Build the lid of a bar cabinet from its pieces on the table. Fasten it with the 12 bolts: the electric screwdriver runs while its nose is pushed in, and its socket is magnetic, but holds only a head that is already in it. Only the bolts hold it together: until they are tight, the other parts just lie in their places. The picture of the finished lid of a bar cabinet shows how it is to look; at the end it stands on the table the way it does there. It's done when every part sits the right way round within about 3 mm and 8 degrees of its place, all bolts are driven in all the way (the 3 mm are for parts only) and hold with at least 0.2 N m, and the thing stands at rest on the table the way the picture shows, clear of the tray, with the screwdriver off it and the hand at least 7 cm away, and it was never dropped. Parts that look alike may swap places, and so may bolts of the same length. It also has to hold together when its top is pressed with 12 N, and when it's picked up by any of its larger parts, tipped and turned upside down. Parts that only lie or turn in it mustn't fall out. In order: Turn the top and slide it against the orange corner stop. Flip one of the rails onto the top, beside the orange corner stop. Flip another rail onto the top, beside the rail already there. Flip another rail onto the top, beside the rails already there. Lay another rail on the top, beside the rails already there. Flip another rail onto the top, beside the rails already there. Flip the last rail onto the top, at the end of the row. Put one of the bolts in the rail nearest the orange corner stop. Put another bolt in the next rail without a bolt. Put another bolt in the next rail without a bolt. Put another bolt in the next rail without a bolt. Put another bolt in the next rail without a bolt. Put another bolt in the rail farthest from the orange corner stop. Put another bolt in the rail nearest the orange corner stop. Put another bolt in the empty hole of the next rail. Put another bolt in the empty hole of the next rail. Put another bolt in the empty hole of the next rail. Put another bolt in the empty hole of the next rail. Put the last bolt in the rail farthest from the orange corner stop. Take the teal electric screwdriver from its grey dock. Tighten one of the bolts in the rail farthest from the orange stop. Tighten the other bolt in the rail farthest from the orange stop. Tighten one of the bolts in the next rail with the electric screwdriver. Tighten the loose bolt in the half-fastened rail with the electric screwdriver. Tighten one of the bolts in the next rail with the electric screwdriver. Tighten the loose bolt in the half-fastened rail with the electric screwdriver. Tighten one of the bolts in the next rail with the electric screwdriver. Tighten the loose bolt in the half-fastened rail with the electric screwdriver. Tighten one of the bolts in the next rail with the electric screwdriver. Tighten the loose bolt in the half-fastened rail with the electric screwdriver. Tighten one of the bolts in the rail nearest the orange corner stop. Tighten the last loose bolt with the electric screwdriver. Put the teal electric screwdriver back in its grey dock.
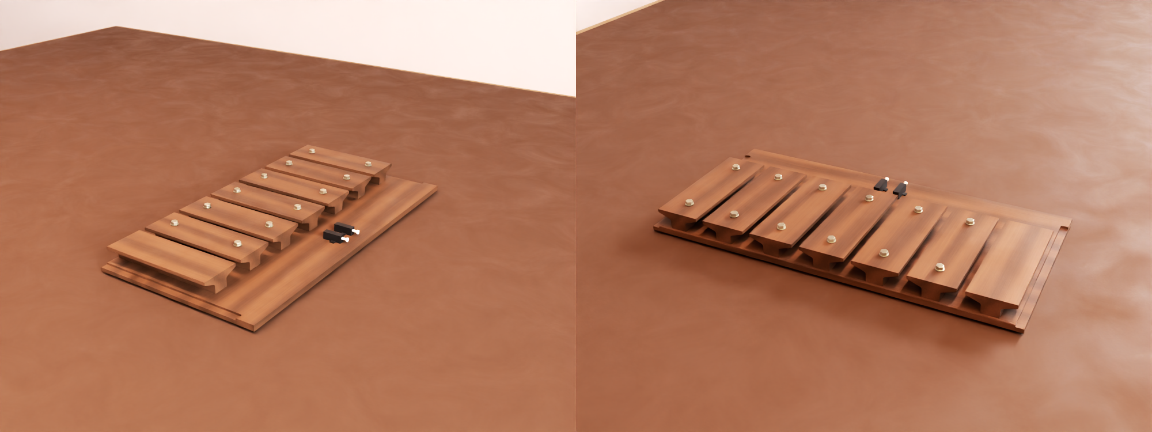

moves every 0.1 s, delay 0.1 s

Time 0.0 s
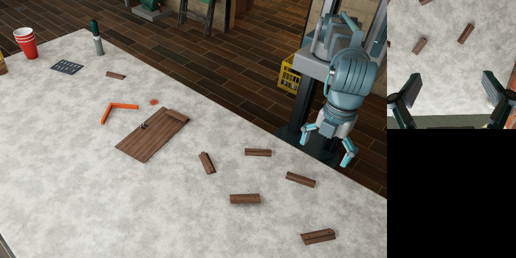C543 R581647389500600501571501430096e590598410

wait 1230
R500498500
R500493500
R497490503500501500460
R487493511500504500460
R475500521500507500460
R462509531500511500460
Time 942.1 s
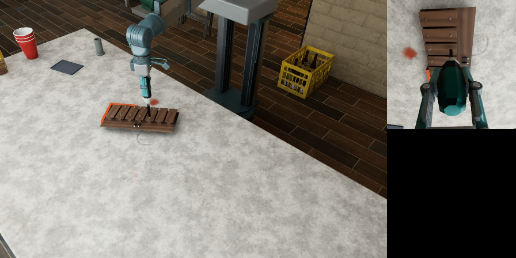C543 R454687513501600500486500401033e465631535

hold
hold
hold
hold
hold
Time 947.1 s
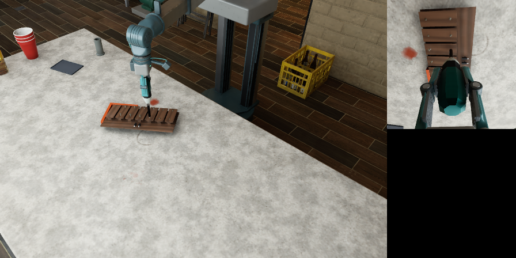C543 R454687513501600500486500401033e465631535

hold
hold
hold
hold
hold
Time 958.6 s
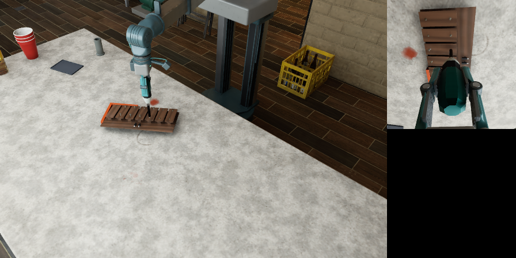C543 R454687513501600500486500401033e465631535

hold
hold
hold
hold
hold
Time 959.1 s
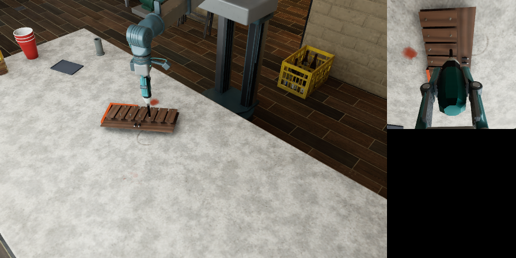C543 R454687513501600500486500401033e465631535

hold
hold
hold
hold
hold
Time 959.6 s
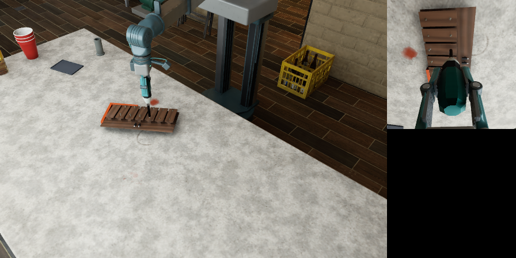C543 R454687513501600500486500401033e465631535

hold
hold
hold
hold
hold
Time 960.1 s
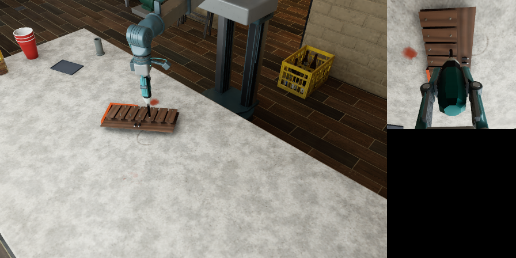C543 R454687513501600500486500401033e465631535

hold
hold
hold
hold
hold
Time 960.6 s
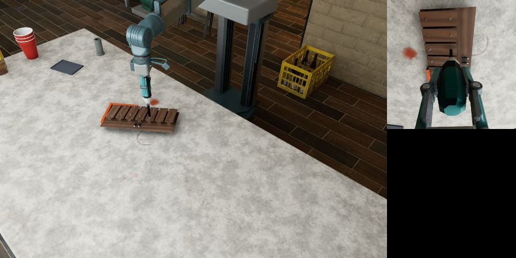C543 R454687513501600500486500401033e465631535

hold
hold
hold
R501499500
R501500500
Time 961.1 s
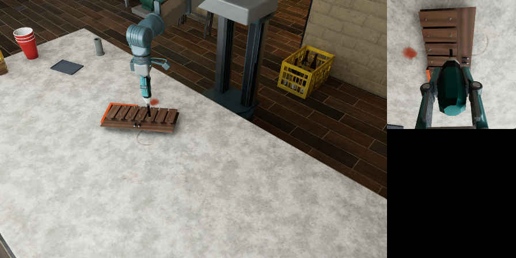C543 R454687513501600500486500401033e465631535

R501501500
R501501500
R500501500
R500501500
R500501500
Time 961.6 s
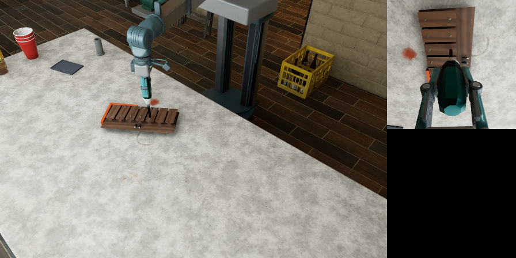C543 R455689513501600500486500401033e466632535

R500501501
hold
R501500500
R501500500
R501500500
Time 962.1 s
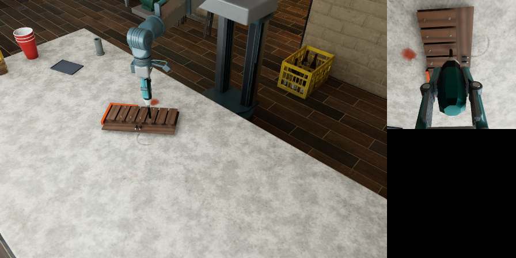C543 R455690513501600499486500401033e466633535

R500500500
hold
R500499500
R500499501
hold
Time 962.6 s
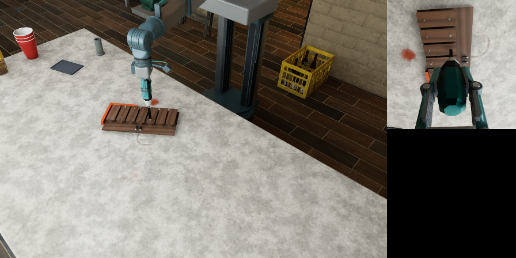C543 R455690512501600500486500401033e466634535

hold
hold
hold
hold
hold
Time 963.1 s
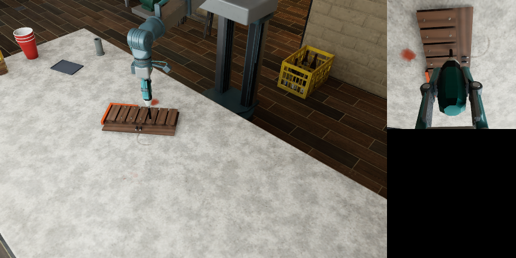C543 R455691513501600499486499401033e466634535

hold
hold
hold
hold
hold
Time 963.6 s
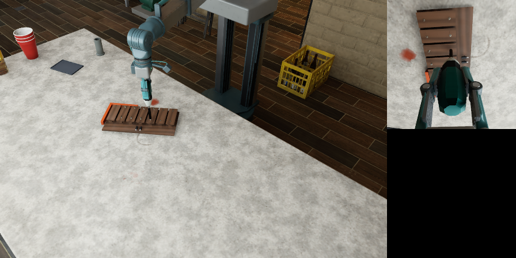C543 R455691513501600499486499401033e466634535

hold
hold
hold
hold
hold
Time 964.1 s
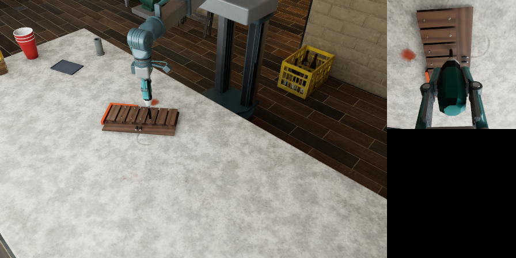C543 R455691513501600499486499401033e466634535

hold
hold
hold
hold
hold
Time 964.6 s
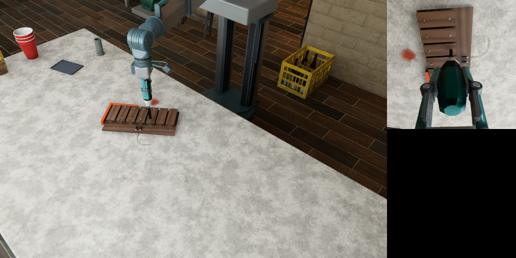C543 R455691513501600499486499401033e466634535

hold
hold
hold
hold
hold
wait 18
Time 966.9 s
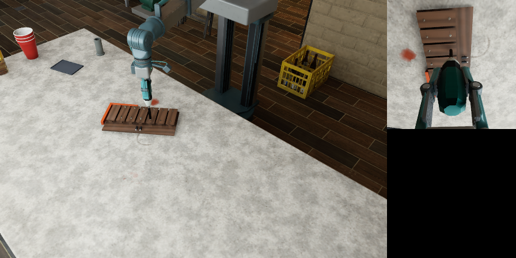C543 R455691513501600499486500401033e466634535

hold
hold
hold
hold
hold
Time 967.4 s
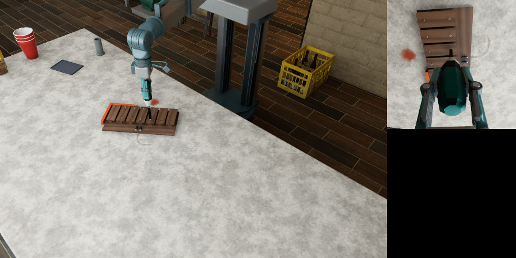C543 R455691513501600499486500401033e466634535

hold
hold
hold
hold
hold
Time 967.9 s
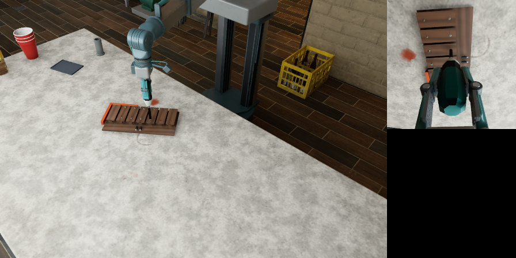C543 R455691513501600499486500401033e466634535

hold
hold
hold
hold
hold
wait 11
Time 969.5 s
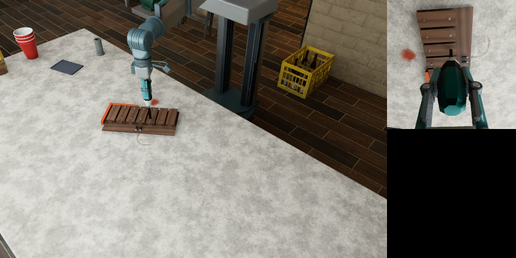C543 R455691513501600499486500401033e466634535

hold
hold
hold
hold
hold
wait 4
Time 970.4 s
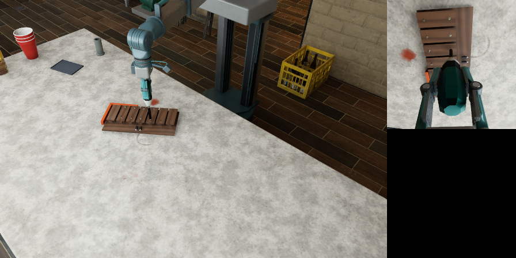C543 R455691513501600499486500401033e466634535

hold
hold
hold
hold
hold
hold
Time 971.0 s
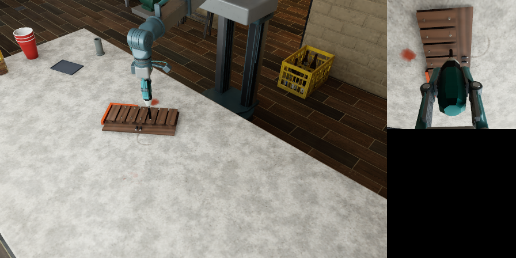C543 R455691513501600499486500401033e466634535

hold
hold
hold
hold
hold
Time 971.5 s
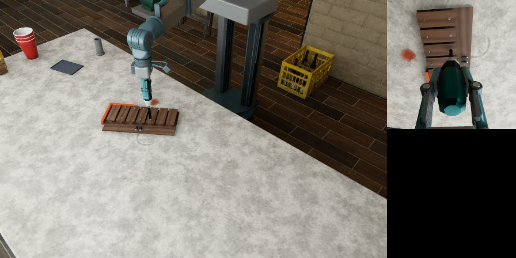C543 R455691513501600499486500401033e466634535

hold
hold
hold
hold
hold
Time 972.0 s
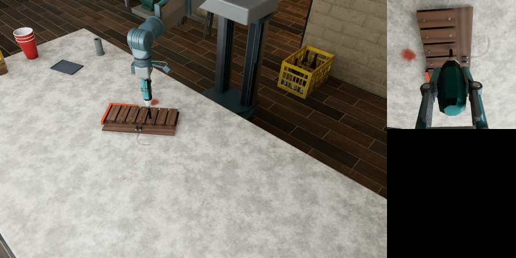C543 R455691513501600499486500401033e466634535

hold
hold
hold
hold
hold
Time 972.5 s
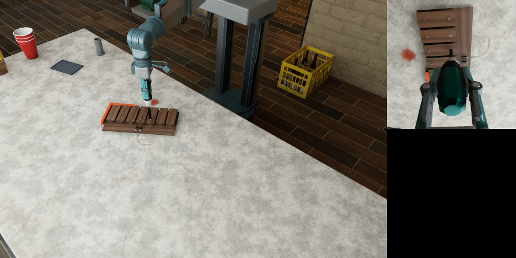C543 R455691513501600499486500401033e466634535

hold
hold
hold
hold
hold
hold
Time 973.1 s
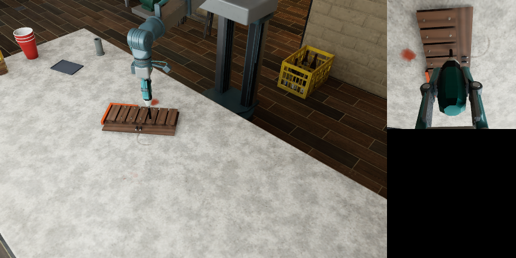C543 R455691513501600499486500401033e466634535

hold
hold
hold
hold
hold
